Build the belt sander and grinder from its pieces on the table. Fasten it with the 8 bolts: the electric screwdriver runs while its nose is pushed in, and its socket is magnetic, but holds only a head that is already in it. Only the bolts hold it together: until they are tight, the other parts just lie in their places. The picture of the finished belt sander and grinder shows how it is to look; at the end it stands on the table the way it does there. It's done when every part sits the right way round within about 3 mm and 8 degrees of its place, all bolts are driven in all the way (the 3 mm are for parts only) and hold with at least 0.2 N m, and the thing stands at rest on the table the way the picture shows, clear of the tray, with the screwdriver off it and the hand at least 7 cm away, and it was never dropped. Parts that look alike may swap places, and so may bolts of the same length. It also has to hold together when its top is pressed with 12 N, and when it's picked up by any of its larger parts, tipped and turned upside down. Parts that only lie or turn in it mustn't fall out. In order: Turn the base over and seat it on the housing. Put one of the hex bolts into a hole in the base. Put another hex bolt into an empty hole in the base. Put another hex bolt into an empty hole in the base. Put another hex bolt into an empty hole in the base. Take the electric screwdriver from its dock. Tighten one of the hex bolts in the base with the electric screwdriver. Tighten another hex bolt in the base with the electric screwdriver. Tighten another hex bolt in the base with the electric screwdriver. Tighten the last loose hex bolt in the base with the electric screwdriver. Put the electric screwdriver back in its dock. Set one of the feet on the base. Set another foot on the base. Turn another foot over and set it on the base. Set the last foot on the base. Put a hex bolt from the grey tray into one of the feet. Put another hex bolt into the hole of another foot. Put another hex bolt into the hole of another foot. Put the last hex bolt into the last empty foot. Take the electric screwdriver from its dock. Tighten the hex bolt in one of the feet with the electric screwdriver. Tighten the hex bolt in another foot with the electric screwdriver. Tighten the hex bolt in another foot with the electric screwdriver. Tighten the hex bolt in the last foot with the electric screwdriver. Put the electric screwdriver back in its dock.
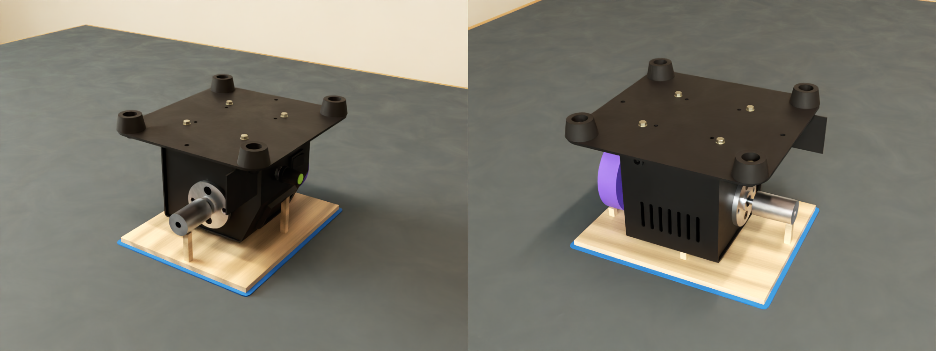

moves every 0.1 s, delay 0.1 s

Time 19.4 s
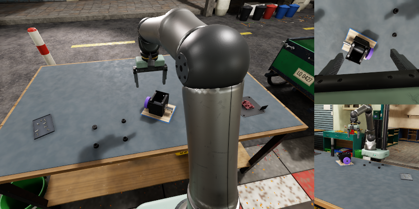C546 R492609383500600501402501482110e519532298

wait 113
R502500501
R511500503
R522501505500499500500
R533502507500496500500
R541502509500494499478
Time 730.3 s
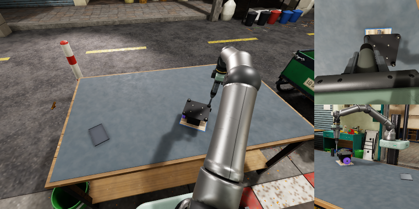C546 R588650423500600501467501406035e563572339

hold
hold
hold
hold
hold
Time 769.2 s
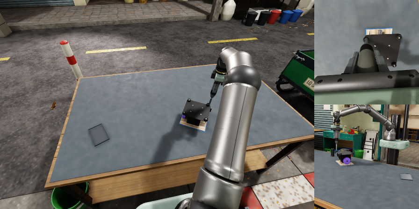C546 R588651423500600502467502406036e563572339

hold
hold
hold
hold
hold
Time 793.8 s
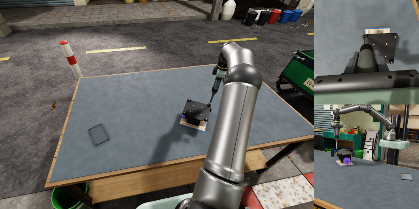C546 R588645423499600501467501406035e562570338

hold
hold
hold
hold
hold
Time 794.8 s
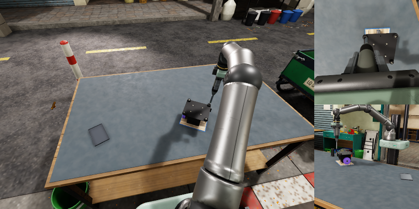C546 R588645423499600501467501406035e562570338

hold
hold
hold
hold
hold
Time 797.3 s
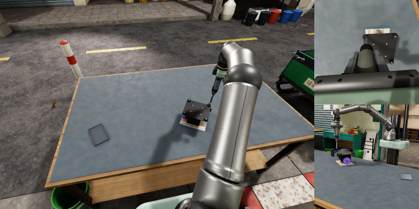C546 R588645423499600501467501406035e562570338

hold
hold
hold
hold
hold
hold
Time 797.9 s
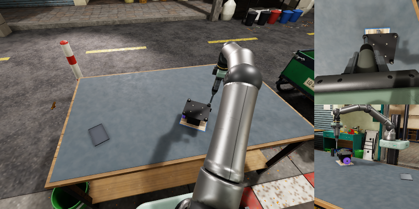C546 R588645423499600501467501406035e562570338

hold
hold
hold
hold
hold
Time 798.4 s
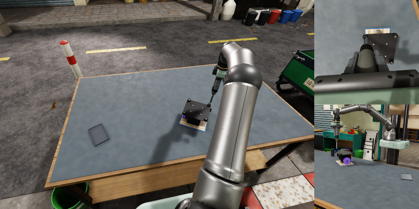C546 R588645423499600501467501406035e562570338

hold
hold
hold
hold
hold
hold
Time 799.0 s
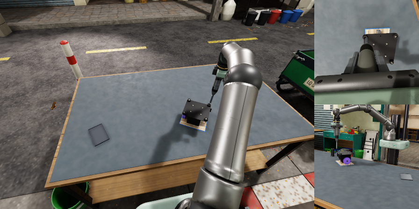C546 R588645423499600501467501406035e562570338

hold
hold
hold
hold
hold
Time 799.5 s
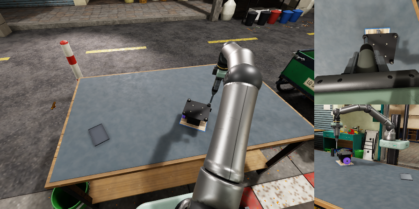C546 R588645423499600501467501406035e562570338

hold
hold
hold
hold
hold
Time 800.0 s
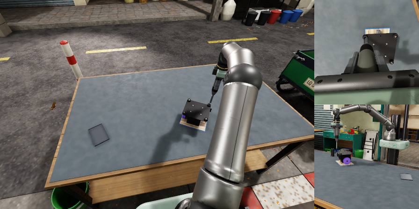C546 R588645423499600501467501406035e562570338

hold
hold
hold
hold
hold
hold
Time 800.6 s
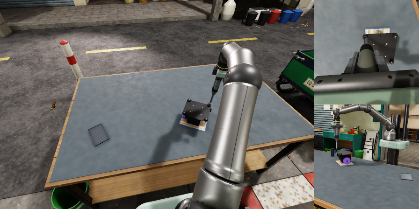C546 R588645423499600501467501406035e562570338

hold
hold
hold
hold
hold
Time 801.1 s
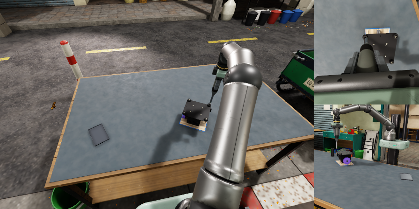C546 R588645423499600501467501406035e562570338

hold
hold
R499500501
R499501502
R500501502
R500500502
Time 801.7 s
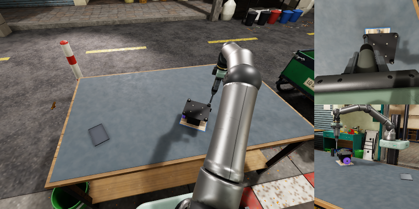C546 R588645424499600501466501406035e562571338

R499500502
R499501502
R500502501
R500502500
R500502500
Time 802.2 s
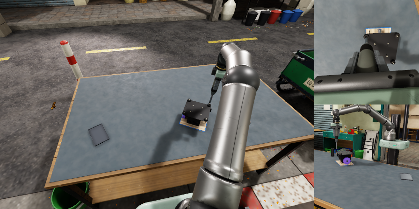C546 R588647425499600501466501406035e562573339

R500502500
R500502500
R500502499
hold
hold
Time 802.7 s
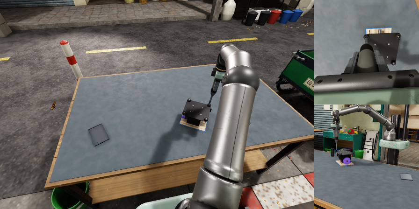C546 R588649424499600501467501406035e563573339

R500498500
hold
hold
hold
hold
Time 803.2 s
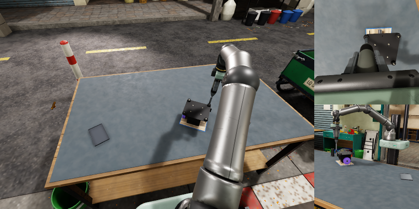C546 R588648425499600501467501406035e563573339

hold
hold
hold
hold
hold
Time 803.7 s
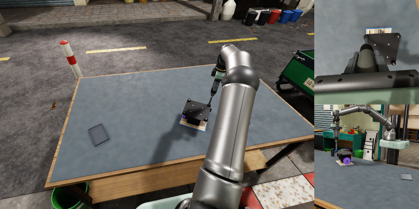C546 R588648425499600501466501406035e563573339

hold
hold
hold
hold
hold
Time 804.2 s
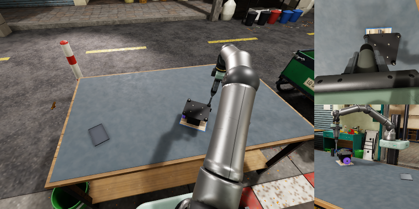C546 R588648425499600501467501406035e563573339

hold
hold
hold
hold
hold
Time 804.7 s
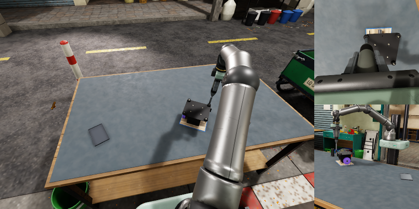C546 R588648425499600501467501406035e563573339

hold
hold
hold
hold
hold
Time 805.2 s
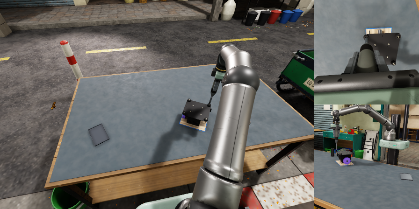C546 R588648425499600501467501406035e563573339

hold
hold
hold
hold
hold
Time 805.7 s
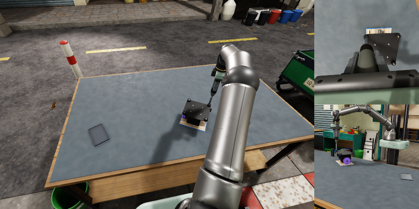C546 R588648425499600501466501406035e563573339

hold
hold
hold
hold
hold
hold
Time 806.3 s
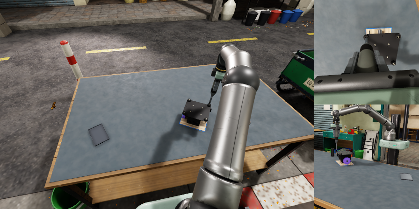C546 R588648425499600501467501406035e563573339

hold
hold
hold
hold
hold
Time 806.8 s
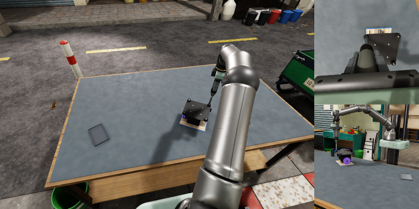C546 R588648425499600501466501406035e563573339

hold
hold
hold
hold
hold
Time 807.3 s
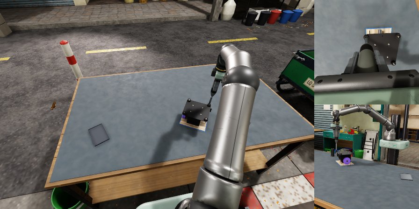C546 R588648425499600501467501406035e563573339

hold
hold
hold
hold
hold
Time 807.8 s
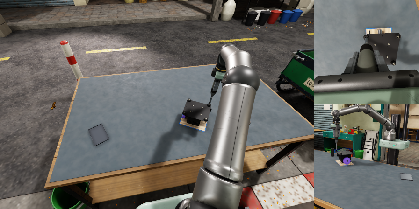C546 R588648425499600501467501406035e563573339

hold
hold
hold
hold
hold
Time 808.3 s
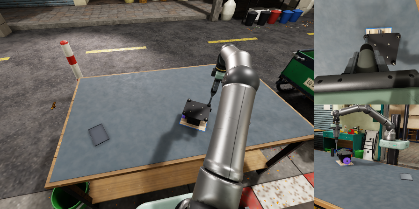C546 R588648425499600501467501406035e563573339

hold
hold
hold
hold
hold
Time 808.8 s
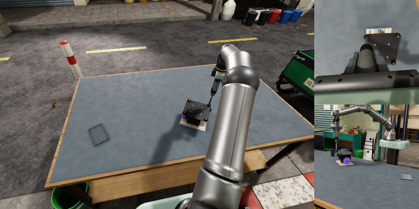C546 R588648425499600501467501406035e563573339

hold
hold
hold
hold
hold
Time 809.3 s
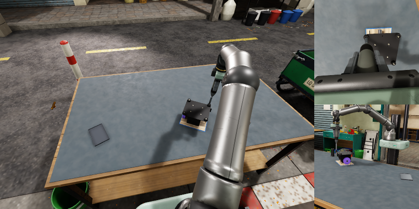C546 R588648425499600501467501406035e563573339

hold
hold
hold
hold
hold
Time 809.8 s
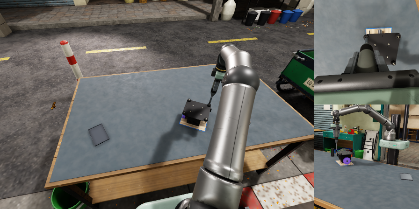C546 R588648425499600501467501406035e563573339

hold
hold
hold
hold
hold
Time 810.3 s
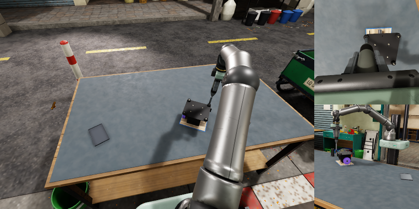C546 R588648425499600501467501406035e563573339

hold
hold
hold
hold
hold
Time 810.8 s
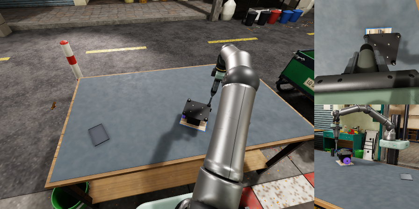C546 R588648425499600501466501406035e563573339

hold
hold
hold
hold
hold
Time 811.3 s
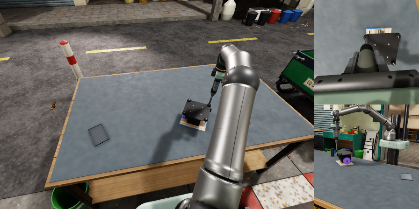C546 R588648425499600501467501406035e563573339

hold
hold
hold
hold
hold
